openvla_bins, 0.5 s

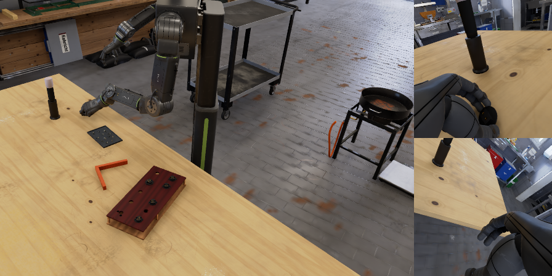R -523 -405 2062, -7 82 57, -95 11 -28, 42, tips 12 12 104, 20 67 105, 5 67 105, -8 34 55, -18 33 50. L -581 -124 1876, -36 46 81, 87 -14 47, 27, tips 14 -18 104, 20 -57 105, 6 -58 105, -8 -35 50, -18 -34 45. Base. Camera 1787, 8 -82 -57

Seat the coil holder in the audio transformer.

128 128 128 128 128 128 133 128 128 128 128 128 128 128 128 128 128 128 128 128 128 128 130 120 121 128 128 128 38 129 130 129 128 127 128 128 127 128 128 128 129 128 128 129 128 128 128
